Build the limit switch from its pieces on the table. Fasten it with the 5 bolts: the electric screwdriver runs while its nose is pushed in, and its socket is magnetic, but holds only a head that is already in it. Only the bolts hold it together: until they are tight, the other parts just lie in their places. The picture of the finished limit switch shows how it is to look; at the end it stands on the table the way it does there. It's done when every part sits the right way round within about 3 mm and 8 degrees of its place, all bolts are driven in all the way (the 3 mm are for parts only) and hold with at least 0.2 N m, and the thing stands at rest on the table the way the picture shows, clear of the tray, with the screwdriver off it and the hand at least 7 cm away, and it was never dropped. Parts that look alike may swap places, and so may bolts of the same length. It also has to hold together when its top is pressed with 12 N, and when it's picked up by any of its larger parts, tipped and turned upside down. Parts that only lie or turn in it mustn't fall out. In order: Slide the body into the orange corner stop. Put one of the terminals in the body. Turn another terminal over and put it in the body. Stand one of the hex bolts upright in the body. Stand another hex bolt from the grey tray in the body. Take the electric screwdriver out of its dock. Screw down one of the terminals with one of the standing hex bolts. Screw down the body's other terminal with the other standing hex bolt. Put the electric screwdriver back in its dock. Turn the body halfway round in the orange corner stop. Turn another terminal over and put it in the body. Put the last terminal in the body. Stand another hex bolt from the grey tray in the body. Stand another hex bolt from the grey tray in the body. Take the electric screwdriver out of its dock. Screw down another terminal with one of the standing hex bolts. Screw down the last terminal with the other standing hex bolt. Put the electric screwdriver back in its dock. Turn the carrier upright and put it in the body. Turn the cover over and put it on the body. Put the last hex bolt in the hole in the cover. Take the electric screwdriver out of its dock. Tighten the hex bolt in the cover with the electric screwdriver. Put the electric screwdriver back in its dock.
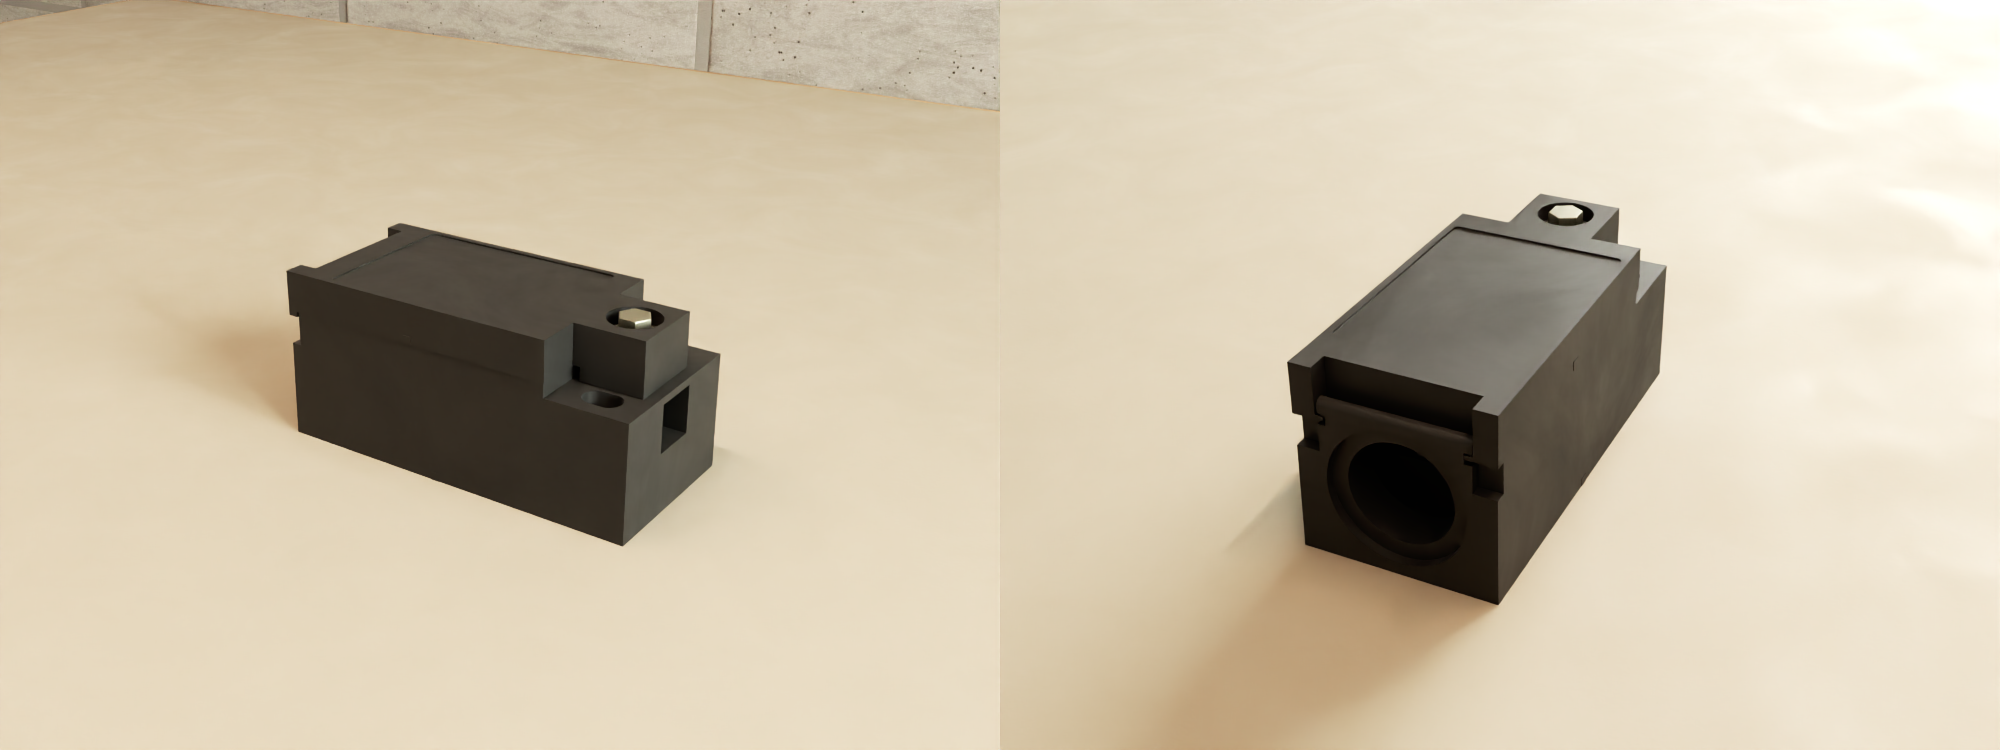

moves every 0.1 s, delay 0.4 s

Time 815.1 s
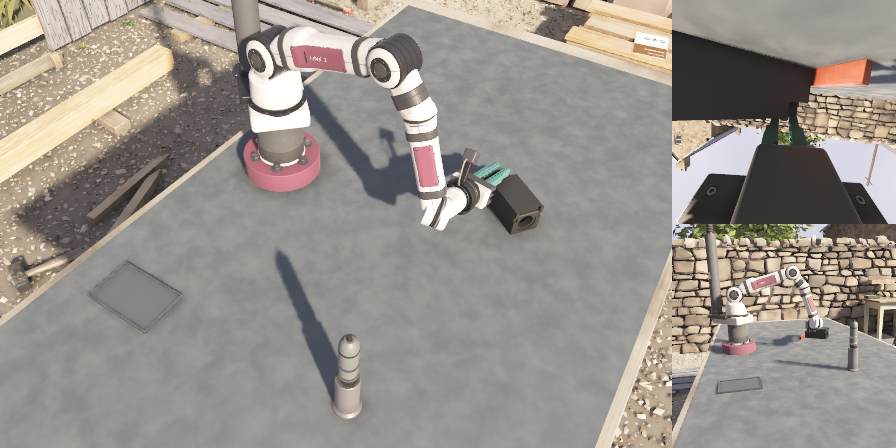C547 R592701479565524572426500567020

hold
R498497499
R496494496
R495491494
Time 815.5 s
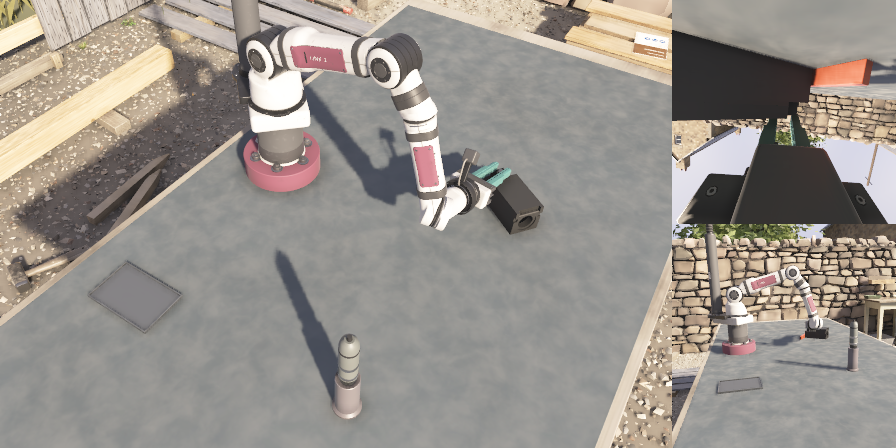C547 R592701479565524572426500567019

R495489494
R497492496
hold
R500499500
hold
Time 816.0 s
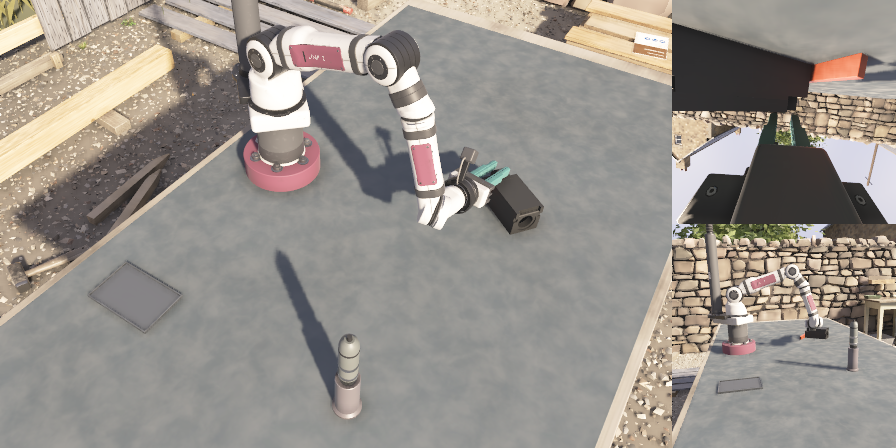C547 R591699478565524572426500567019

hold
hold
hold
hold
hold
